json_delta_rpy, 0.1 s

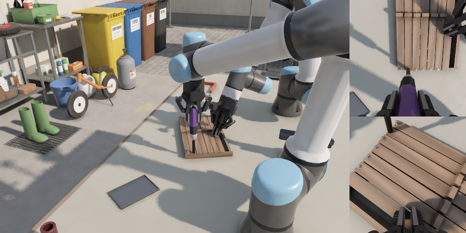R 323 -18 813, 22 38 -90, 87 -50 0, 9. L 377 136 948, -1 0 -100, -89 -45 1, 29. Camera 72 1046 1454, 34 -82 -47, -93 -38 -2

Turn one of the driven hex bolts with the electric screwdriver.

{"right": {"grip": 0.11}, "left": {"grip": 0.21}}
